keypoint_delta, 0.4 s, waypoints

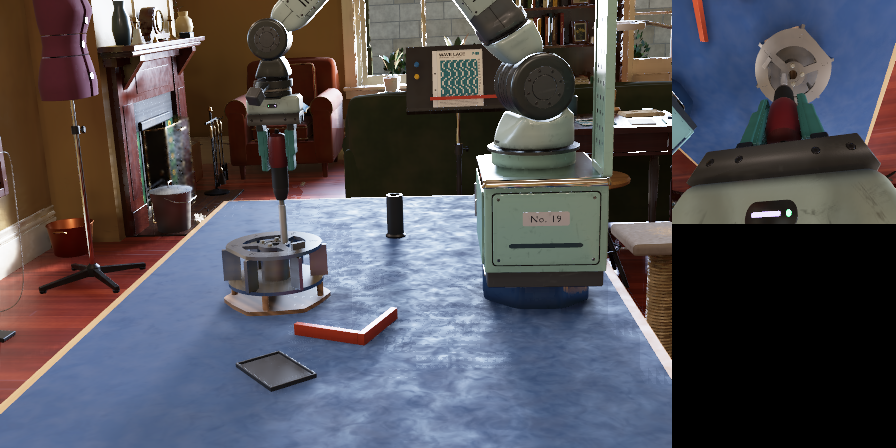R -118 267 1529, 0 100 0, -99 0 12, 37. Camera 528, -1 25 97, 100 5 0

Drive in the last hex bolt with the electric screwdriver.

R501505500463499506535499497
